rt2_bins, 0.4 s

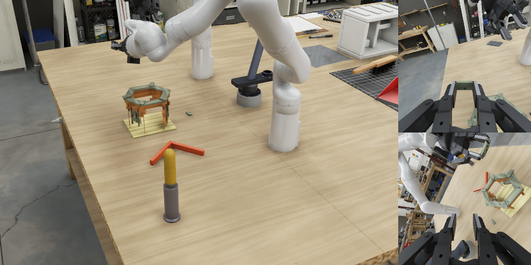R 350 -128 344, 0 88 -48, 48 -42 -77, 30. L 491 10 312, -1 -93 -36, -97 9 -22, 28. Camera 864 1395 827, -36 -78 -51, -91 42 0

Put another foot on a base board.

0 81 145 83 64 88 171 165 121 111 104 197 94 97 201
